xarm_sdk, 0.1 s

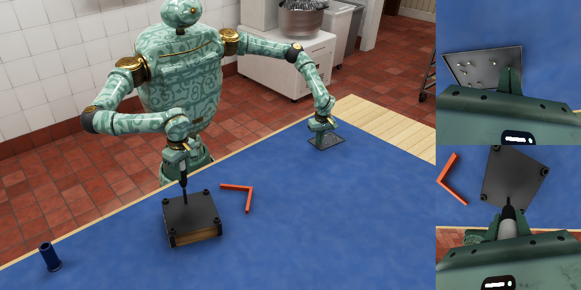R 511 -295 213, 0 0 -100, 26 -97 1, 30. L 508 429 15, 0 0 -100, -44 -90 0, 2. Base. Camera 1365 -722 1008, -67 46 -59, 59 81 -5
right.set_servo_cartesian([511.5, -294.7, 213.1, 179.7, -0.1, 15.2])
right.set_gripper_position(231)
left.set_servo_cartesian([508.1, 429.1, 15.0, 180.0, 0.0, -26.1])
left.set_gripper_position(13)
base.move(0.0, 0.0, 0.0)

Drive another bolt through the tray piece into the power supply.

right.set_servo_cartesian([510.7, -295.0, 206.8, 179.8, 0.4, 15.2])
right.set_gripper_position(1)
left.set_servo_cartesian([508.6, 428.8, 14.4, 180.0, 0.0, -26.1])
left.set_gripper_position(0)
